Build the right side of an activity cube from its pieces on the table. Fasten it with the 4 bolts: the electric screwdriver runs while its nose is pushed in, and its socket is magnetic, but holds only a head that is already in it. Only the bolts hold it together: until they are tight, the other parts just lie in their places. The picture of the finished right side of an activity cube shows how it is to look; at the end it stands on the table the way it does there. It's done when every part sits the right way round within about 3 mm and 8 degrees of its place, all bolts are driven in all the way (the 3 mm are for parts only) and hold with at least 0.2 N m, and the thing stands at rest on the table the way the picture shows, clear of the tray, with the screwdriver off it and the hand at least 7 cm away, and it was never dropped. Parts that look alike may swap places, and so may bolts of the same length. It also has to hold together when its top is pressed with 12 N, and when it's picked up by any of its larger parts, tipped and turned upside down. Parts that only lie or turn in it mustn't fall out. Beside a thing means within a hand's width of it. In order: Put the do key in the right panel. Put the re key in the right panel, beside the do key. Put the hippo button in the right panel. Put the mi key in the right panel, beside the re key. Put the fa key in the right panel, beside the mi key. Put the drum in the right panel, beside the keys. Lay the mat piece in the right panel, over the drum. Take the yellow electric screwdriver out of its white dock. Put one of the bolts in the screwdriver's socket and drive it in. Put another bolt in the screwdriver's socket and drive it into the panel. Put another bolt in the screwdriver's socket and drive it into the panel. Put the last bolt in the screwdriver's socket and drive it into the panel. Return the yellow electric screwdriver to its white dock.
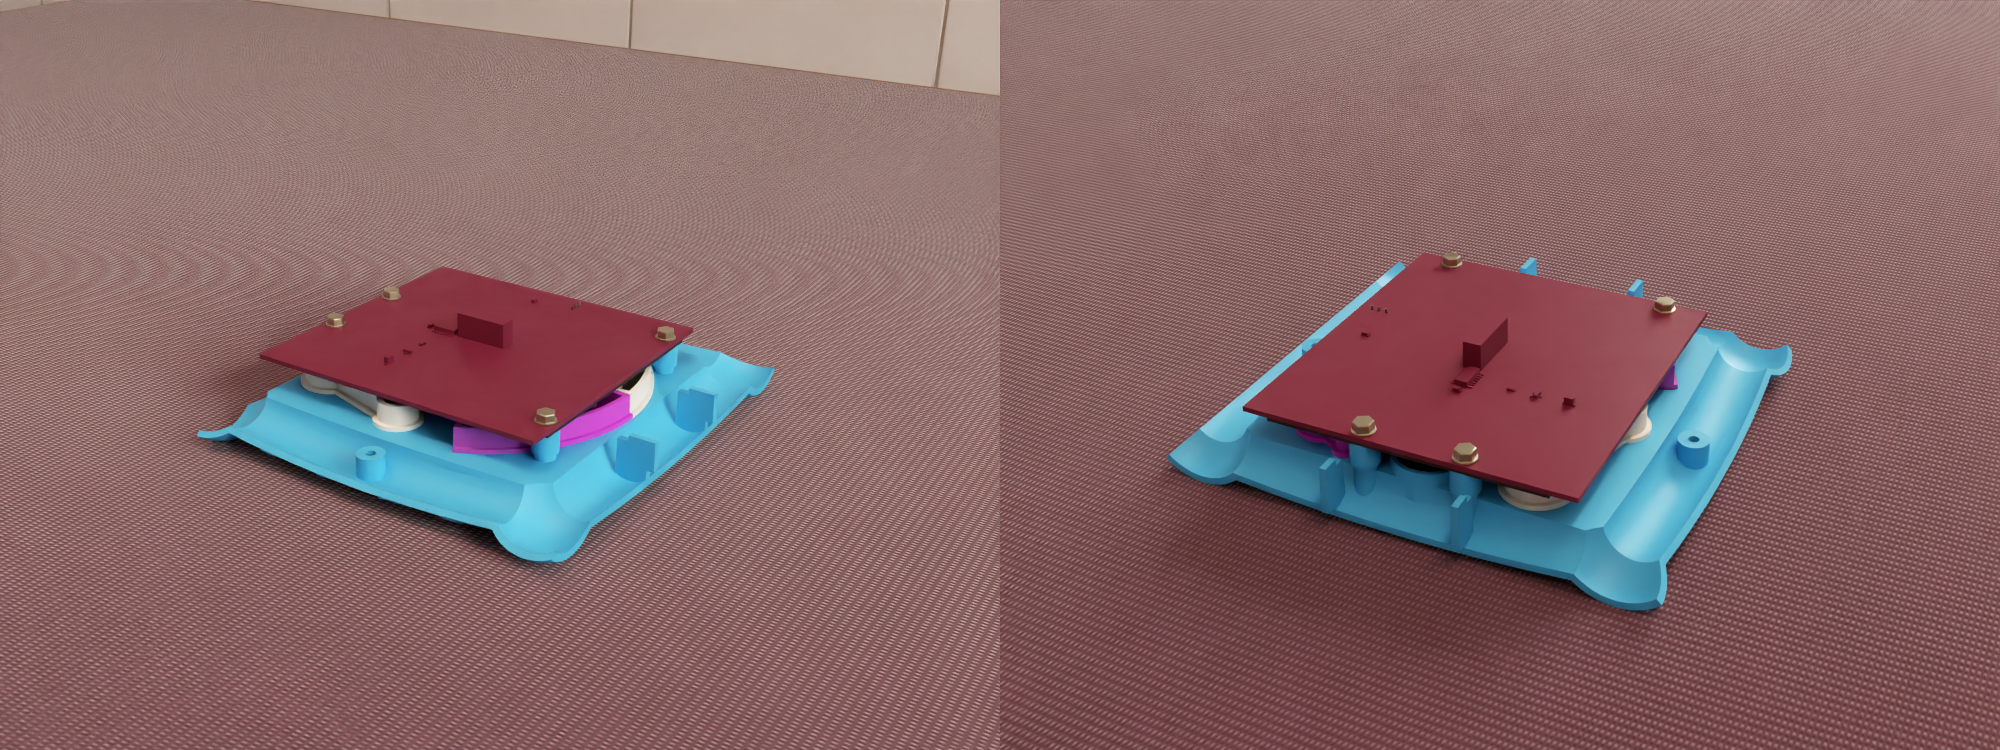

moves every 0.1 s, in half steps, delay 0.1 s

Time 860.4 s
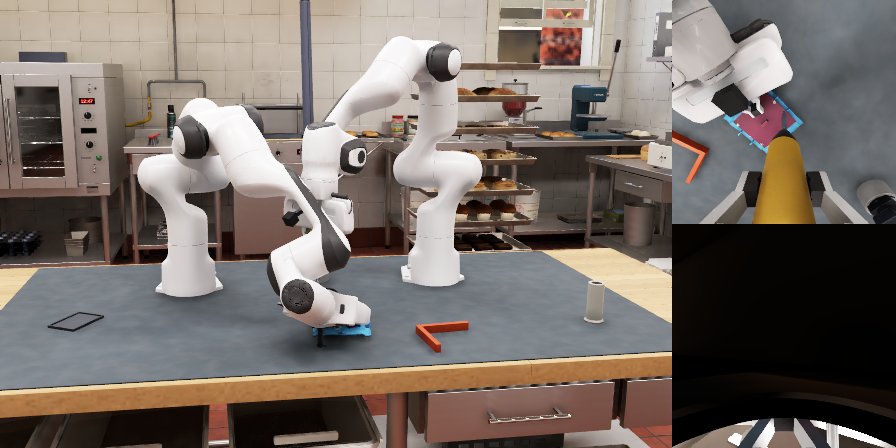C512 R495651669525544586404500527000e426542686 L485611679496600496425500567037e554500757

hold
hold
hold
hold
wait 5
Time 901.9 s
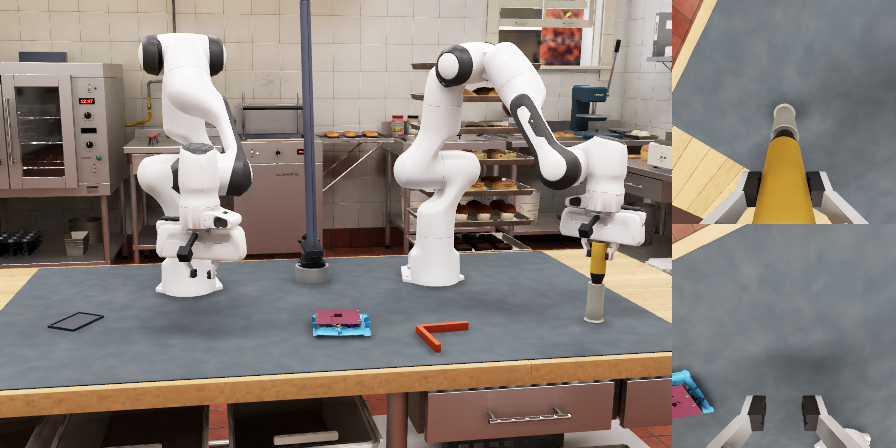C512 R421621645499600500402499519030e396497734 L658619689496600496426500567037e586501754

hold
hold
L500500500500500500500
hold
hold
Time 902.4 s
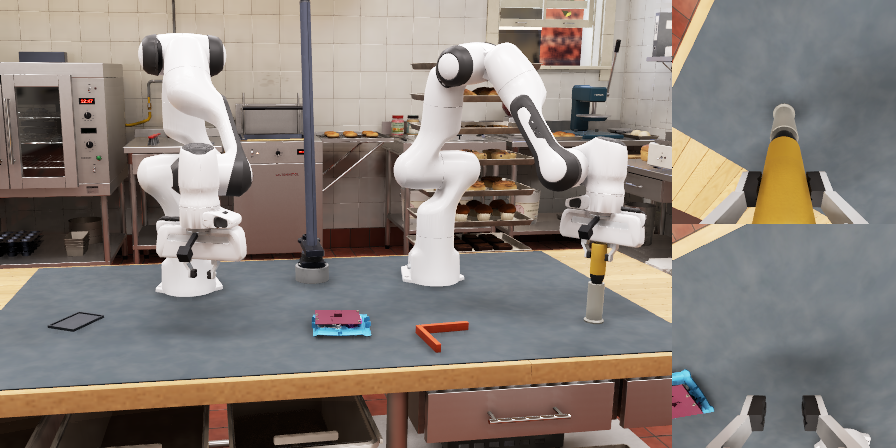C512 R421621645499600500402499519030e396497734 L658620689496600496426500567037e586501753

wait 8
L500502500500500500523
hold
hold
hold
L500500500
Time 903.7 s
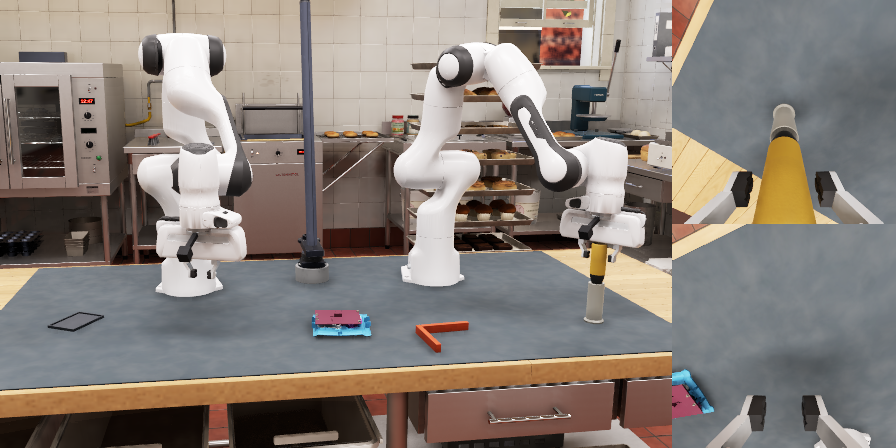C512 R421621645499600500402499519030e396497734 L658620689496600496426500567059e587501753

hold
L500492500
L500476500
L500456500500500500508
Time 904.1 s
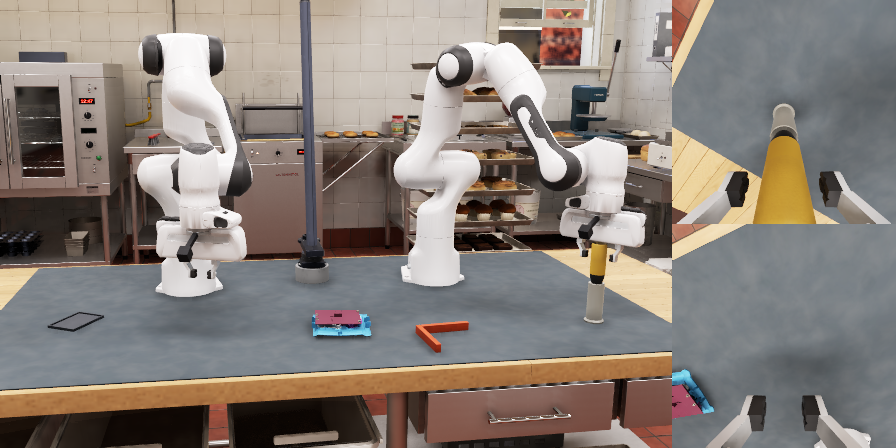C512 R421621645499600500402499519030e396497734 L658619689496600496426500567060e586501754

L502442500
L502438502500500500510
L500448502
L498466500
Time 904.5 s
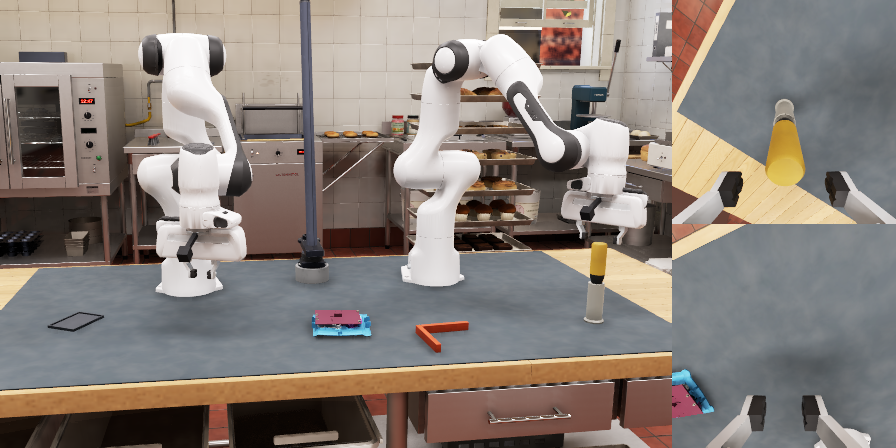C512 R421621645499600500402499519030e396497734 L658607689496600496426500567070e585499761

L498484500
hold
hold
hold
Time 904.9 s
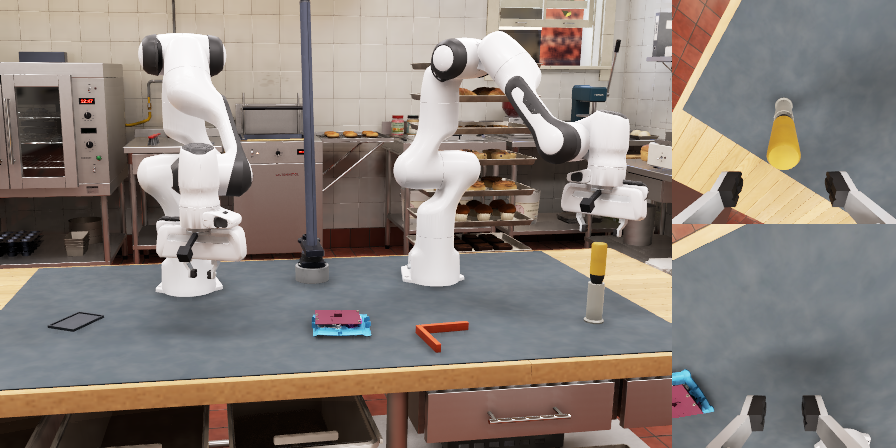C512 R421621645499600500402499519030e396497734 L658604689496600496426500567070e584498765

hold
hold
hold
hold
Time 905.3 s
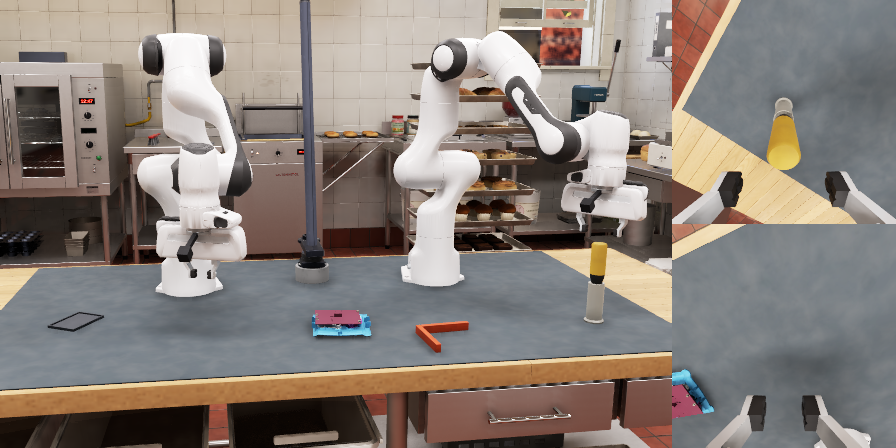C512 R421621645499600500402499519030e396497734 L658604689496600496426500567070e584498764

hold
hold
hold
hold
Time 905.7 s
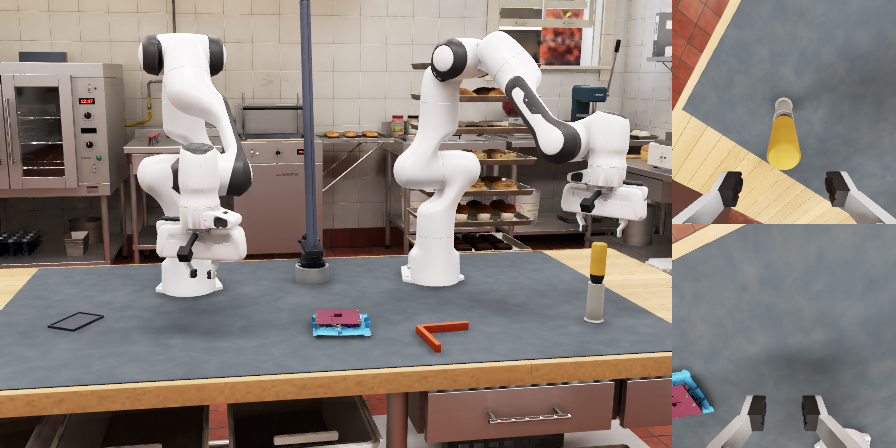C512 R421621645499600500402499519030e396497734 L658604689496600496426500567070e584498764

done
